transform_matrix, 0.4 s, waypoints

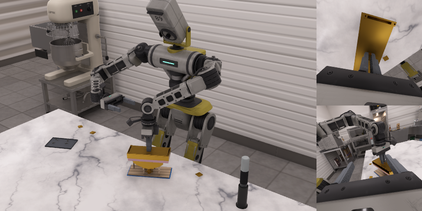R 410 -34 259, 0 100 0, 100 0 0, 92. L 480 170 130, 2 1 -100, -86 -51 -2, 7. Base. Camera 1642 1180 1031, -71 -58 -41, -63 78 -2
right matrix: 0.003 1.000 -0.002 0.410 0.002 0.002 1.000 -0.034 1.000 -0.003 -0.002 0.259; gripper: 0.092
left matrix: 0.509 -0.861 0.021 0.480 -0.861 -0.509 0.006 0.170 0.005 -0.021 -1.000 0.130; gripper: 0.007
base: 0.000 0.000 0.000

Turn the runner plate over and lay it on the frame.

right matrix: 0.002 1.000 0.002 0.410 0.006 -0.002 1.000 -0.034 1.000 -0.002 -0.006 0.258
left matrix: 0.509 -0.861 0.002 0.480 -0.861 -0.509 0.010 0.166 -0.008 -0.007 -1.000 0.129; gripper: 0.000
